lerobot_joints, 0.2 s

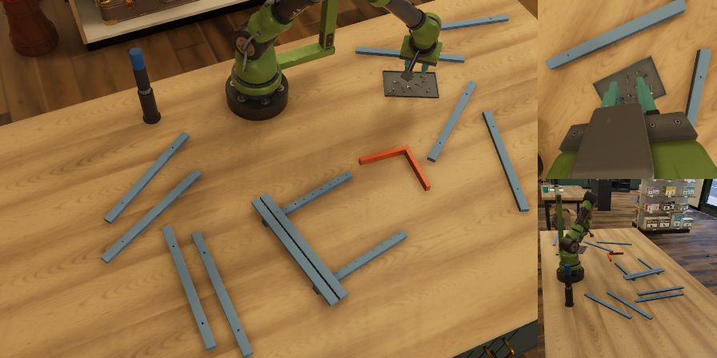R joints -34 34 36 109 -4 42 -91, 115 418 65, -31 27 -91, 65 76 0, 33. Camera 1026 -385 1171, -53 22 -82, 38 92 -1
{"j1.pos": -34.5, "j2.pos": 33.8, "j3.pos": 35.9, "j4.pos": 108.7, "j5.pos": -3.9, "j6.pos": 42.3, "j7.pos": -91.2, "grip.pos": 35}

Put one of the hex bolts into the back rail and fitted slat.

{"j1.pos": -23.3, "j2.pos": 39.2, "j3.pos": 44.7, "j4.pos": 114.9, "j5.pos": 8.9, "j6.pos": 29.3, "j7.pos": -95.5, "grip.pos": 12}
